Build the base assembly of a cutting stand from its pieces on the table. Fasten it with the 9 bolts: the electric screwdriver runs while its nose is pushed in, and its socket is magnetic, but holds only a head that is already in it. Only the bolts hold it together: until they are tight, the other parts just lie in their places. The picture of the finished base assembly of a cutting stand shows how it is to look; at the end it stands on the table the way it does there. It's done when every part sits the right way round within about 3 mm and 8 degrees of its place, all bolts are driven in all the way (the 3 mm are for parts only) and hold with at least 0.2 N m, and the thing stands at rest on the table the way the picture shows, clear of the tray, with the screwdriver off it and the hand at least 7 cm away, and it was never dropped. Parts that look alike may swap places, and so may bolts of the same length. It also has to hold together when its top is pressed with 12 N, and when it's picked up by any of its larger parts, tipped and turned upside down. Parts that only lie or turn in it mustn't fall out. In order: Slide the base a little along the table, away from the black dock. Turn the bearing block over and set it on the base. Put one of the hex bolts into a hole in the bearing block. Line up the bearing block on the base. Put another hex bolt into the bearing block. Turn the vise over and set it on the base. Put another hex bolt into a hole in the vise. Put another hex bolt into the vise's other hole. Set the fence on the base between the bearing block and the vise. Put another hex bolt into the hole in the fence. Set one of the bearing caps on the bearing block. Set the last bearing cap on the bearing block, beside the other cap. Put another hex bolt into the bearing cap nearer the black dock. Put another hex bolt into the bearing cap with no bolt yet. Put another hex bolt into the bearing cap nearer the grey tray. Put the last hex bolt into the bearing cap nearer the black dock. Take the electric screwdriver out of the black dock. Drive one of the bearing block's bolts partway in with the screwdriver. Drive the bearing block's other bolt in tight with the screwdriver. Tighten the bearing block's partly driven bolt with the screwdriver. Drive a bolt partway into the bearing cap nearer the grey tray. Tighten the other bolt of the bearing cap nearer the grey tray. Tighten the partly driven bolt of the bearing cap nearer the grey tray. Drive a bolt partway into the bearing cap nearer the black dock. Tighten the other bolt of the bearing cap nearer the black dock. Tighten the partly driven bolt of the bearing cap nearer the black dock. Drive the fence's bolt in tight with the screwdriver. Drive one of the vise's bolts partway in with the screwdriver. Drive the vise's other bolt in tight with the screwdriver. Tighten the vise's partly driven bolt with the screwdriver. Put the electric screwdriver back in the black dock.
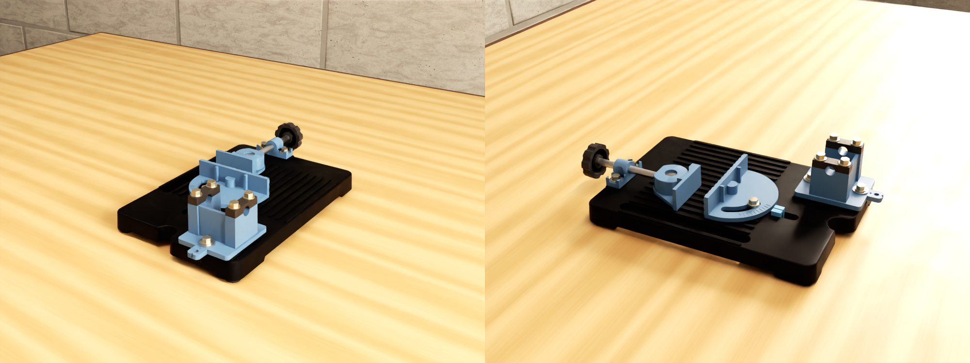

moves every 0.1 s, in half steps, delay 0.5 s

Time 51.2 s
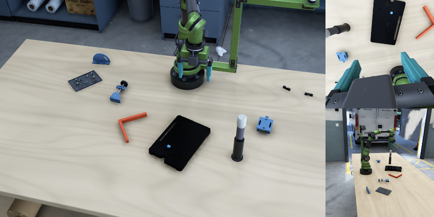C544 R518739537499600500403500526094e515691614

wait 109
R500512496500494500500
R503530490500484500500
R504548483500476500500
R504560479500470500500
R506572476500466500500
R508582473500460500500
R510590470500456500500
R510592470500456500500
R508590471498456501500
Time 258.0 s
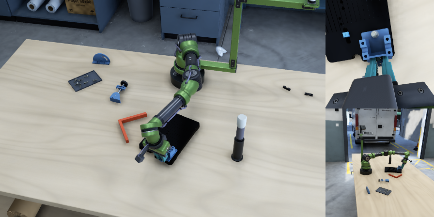C544 R484812503515596522585499447015e517758556

hold
hold
hold
hold
hold
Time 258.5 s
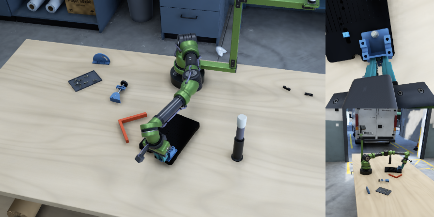C544 R484812503515596522585499447015e517758556

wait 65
R499494498
R499486498
R499474496
R498468494
R496470495
R496476495
R497484497
hold
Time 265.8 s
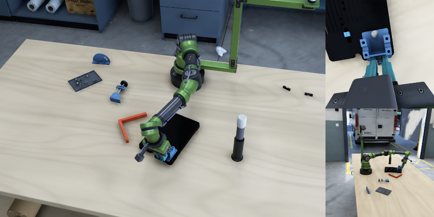C544 R484810502515596522585499447015e516758556

hold
hold
hold
hold
hold
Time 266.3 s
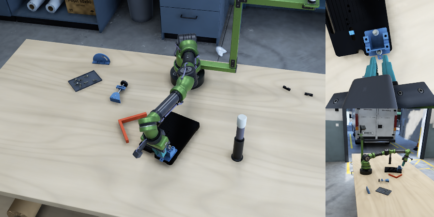C544 R483804501515596522585499447015e512754556

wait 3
Re496492501
Re494482502
Re493478505
Re491478506
Re490478506
Re487478505
Re485480506
Re485482506
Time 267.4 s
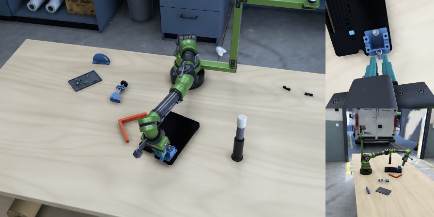C544 R483804501515596522585498447015e511751557

Re485482506
Re483484507
Re481486507
Re481488507
Re481488507
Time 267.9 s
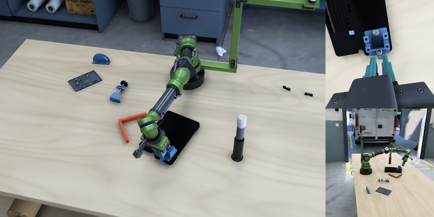C544 R483804501515596522585499447015e508745559

Re479490506
hold
hold
hold
hold
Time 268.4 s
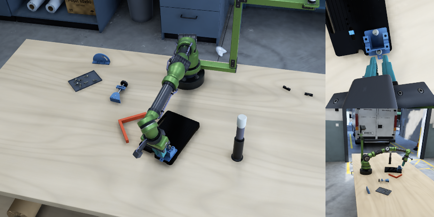C544 R483804501515596522585499447015e504742560

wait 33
R498496505499498498515
R492486516496492495500e492464516
R484478530493486492500
R479474543491480489500
R472476559488476486500
R463480573485470484500
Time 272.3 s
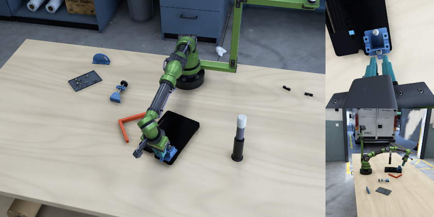C544 R483804501515596522585498447015e501740561

R459488581483468485500
R457496586483468483500
R455498587483468483500
R455498587483468485500
R457498586481468486500
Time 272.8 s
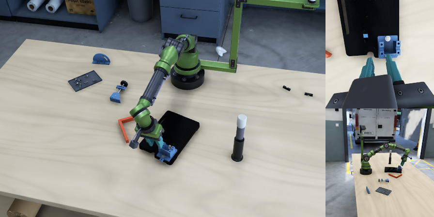C544 R477798513522596516592485463030e497721573

R457498586480468487500
R457498586480468489500
R458500588480470489500
R456500589478470487500
R455498587476468488500
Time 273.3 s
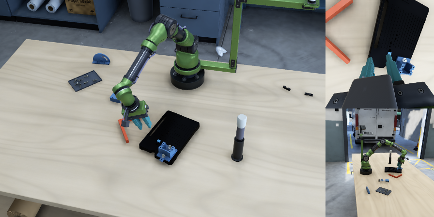C544 R465797537532594508595468497030e490708589

R456498584477468490500
R457498586477470490500
R457498586477470490500
R457498586475470493500
R457498586474472493500
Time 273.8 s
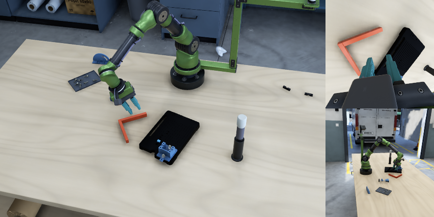C544 R453797561542591499586460532030e482704602

R457498586473472492500
R457500586473472492500e462522524
R455500587472472494500e463526510
R458504584473472496500e460532508
R463512575474474495500e457536511
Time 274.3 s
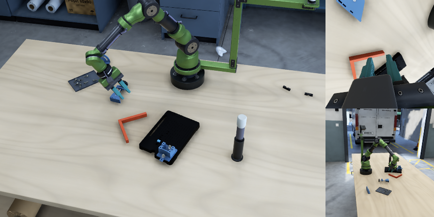C544 R443796583550586492571464560030e474704611

R472524559477478496500e457540506
R480536542480482497500e462542498
R487540527484486498500e468540489
R494538511488490498500e478534483
R497528503494494500500
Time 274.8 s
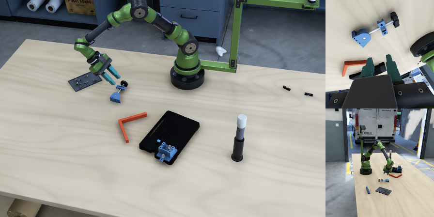C544 R430796609560579484548481585030e461713619

R500512500
hold
hold
hold
hold
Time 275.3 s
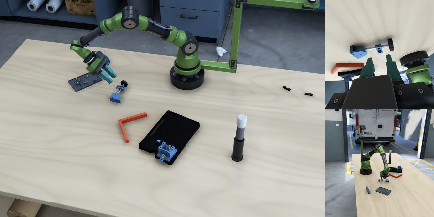C544 R426805617564574480536493593030e454722617

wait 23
R504510500500502500500e499506487
R508522499e497514475
R514530497500502500500
R518532497
R517526495
R515520494
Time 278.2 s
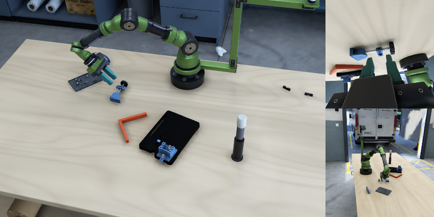C544 R426807617564574480536494593030e454723616

R511516496
R508512499
R506508498
hold
R500500500
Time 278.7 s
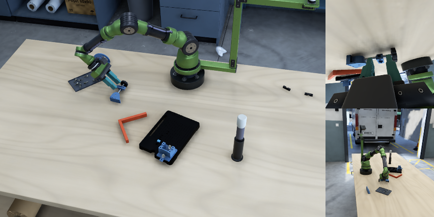C544 R430814616564574479537495593030e453725612

R500500500500500500470
R500500500
hold
hold
hold
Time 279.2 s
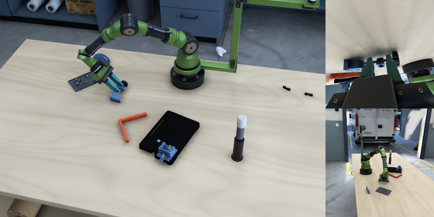C544 R432816615564574479537495593030e453725611

hold
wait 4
R500500500
hold
hold
hold
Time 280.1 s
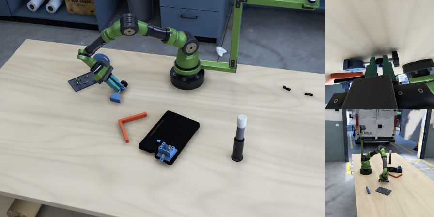C544 R432816616564574479537495593016e453725611

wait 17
R500492500
R500476500
R500460500503502501500
R500448500503502503500
R502442499511504506500
R503442497525508514500
R506452493537512522500e570450459
R510468492542516528500
R510480494544520534500
R509488496545520536500
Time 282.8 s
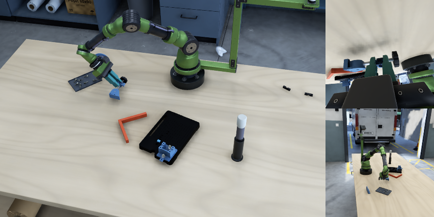C544 R432807616562576481538493592016e459717611

R510492494543520537500
R510496494541522537500
R509498494540522540500
R509498494539522543500
R510500494535522544500e578518443
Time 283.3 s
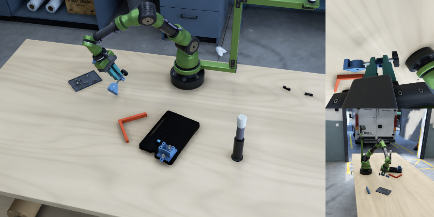C544 R434798614538592505556473578016e481706600

R510504492533520545500
R510508492532520547500
R510516492531518550500
R509526494528516547500
R507538495523514540500
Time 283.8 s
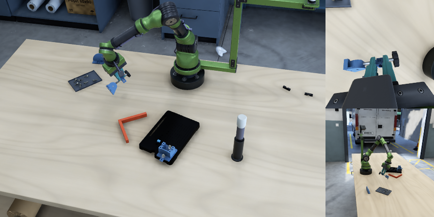C544 R436797613506593537581474553016e502705588

R505542496515510531500
R503538497508504520500
R501528497504502509500
R502514499
hold
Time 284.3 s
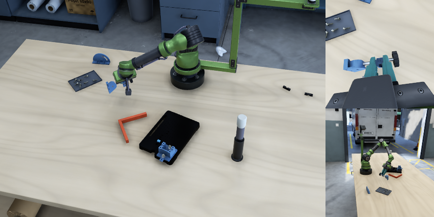C544 R439802611476574563594501534016e522726568

hold
R499498498501500502500
hold
hold
hold
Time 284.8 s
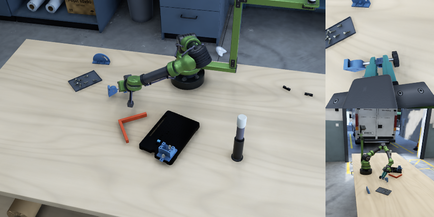C544 R439810610470566568594511531016e525734563

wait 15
R500502500
R501506502
R501508502
R500510500
R500508500501498502500
R500506500
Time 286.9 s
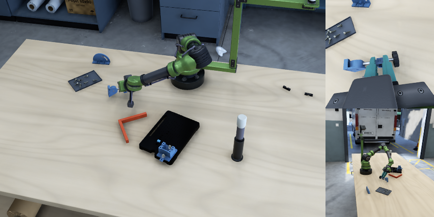C544 R439810610470566568594511531016e525735563

R500506500
R499506498
R499506498
R500498500
R500498500
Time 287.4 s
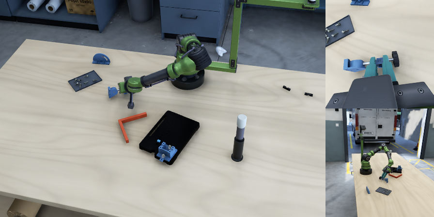C544 R439812610469566568594512531016e525736562

hold
hold
hold
hold
hold
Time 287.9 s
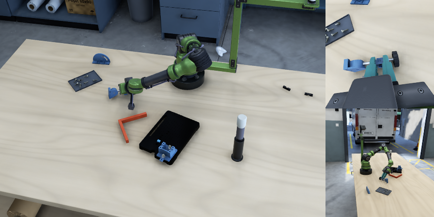C544 R439813610468566568594512532016e525737562

hold
hold
hold
R500498500500500500515
R500500500500500500512
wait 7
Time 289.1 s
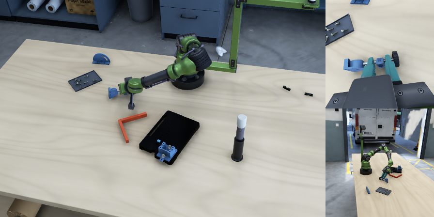C544 R439813610469566568594512532031e524737562

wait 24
R501492493
R506484487
R508478482
R509476479
R508478482
R506484487
R504492494
hold
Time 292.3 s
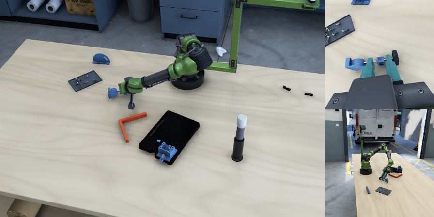C544 R440811608469566568594512532028e527735563

hold
R500500500
hold
hold
hold
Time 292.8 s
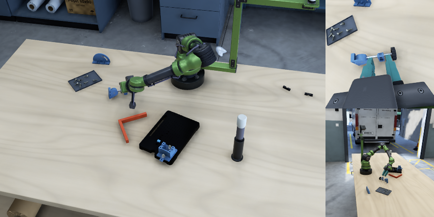C544 R442807605469566568594512532028e529734564

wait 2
Re487474510
Re470448523
Re462440528
Re459444532
Re458446534
Re454452536
Re454456536
Re453460538
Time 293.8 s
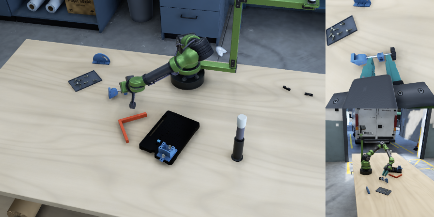C544 R442806605469566568594512532028e524725568

Re451464539
Re451470539
Re453474538
Re453478538
Re457482537
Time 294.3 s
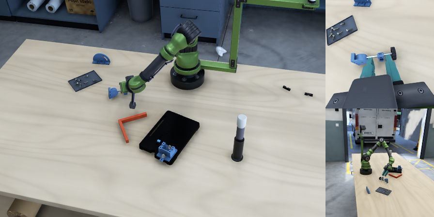C544 R442806605468566568594512532028e515714576

hold
R500500500
hold
hold
hold
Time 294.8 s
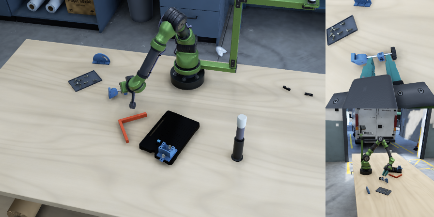C544 R442806605468566568594512532028e499705589

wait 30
R499498503495500498505
R498494505485500495500
R497492510474498489500
R497492514462496485497
R495496515452496483500
R496500517449494480500
R496500517446494479500
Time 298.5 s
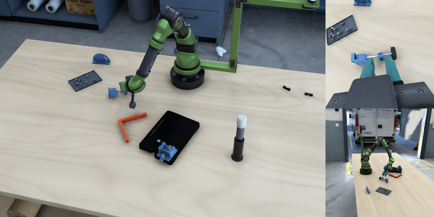C544 R442806605469567567594512532028e498704590

R496500517444494479500
R496500517447494480500
R495498515448494482500
R495498515448494484500
R495498515448494484500
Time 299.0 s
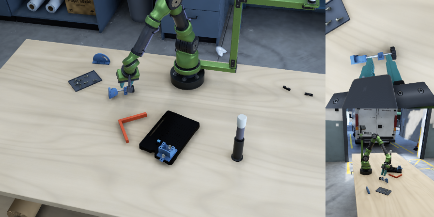C544 R441805609480593531595509531030e499693616

R493498516446492483500e442516512
R492496516442492485500e426526504
R491494515443494486500e417534503
R493494514450494488500
R496496512457494489500
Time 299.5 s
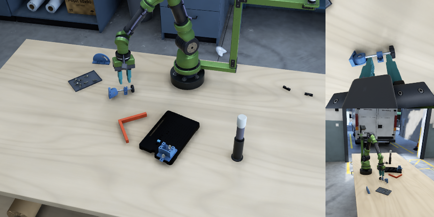C544 R440805614497598482595509531030e494692628

R497500510467496492500
R498502505479498496500
R500502500490498497500e477518490
hold
hold
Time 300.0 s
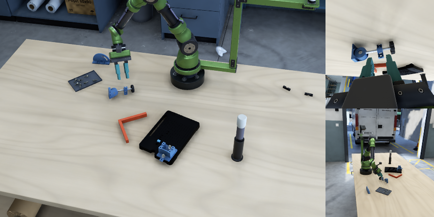C544 R438803618512576437594511531030e473702629

hold
hold
hold
hold
hold
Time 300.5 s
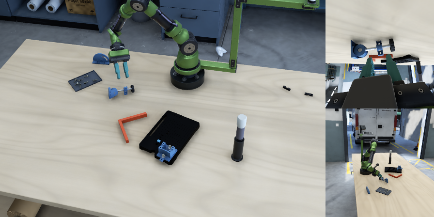C544 R438804619516567427594512531030e466707627

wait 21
R501510493e493506488
R505520485e485516474
R506526478e482520466
R506528476e483522464
R504526479
R506522483e488518475
R503516486
R502512488e494514479
hold
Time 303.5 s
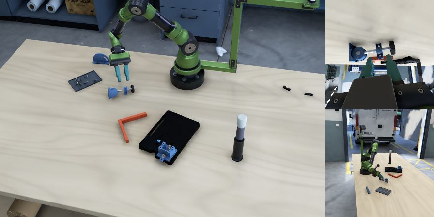C544 R439808615516566427594512531030e463711621

hold
R500500500
R500500500500500500470
hold
hold
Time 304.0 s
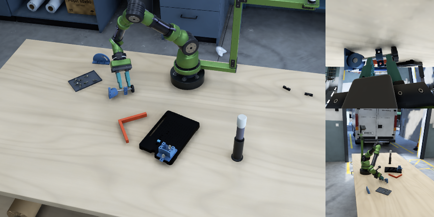C544 R440813611516567427594512531030e461714615

hold
hold
hold
hold
hold
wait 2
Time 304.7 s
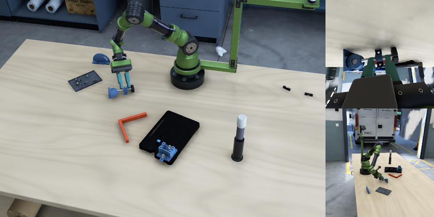C544 R439813611516567427594512531016e461714615

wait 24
R500498500
R500484500
R502468499
R503456497501500502500
R508448493505500507500
R519446482512496513500
R527450470519494520500
R534464452525494524500
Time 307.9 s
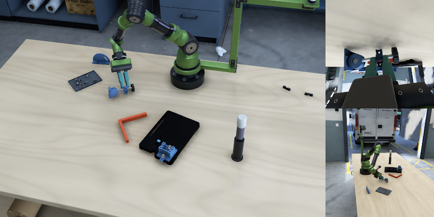C544 R440811611516567427594512531016e462713615

R542480438528492527500e642438553
R546492432531490529500
R546498432531490529500
R544502439528492527500
R540500449525492524500
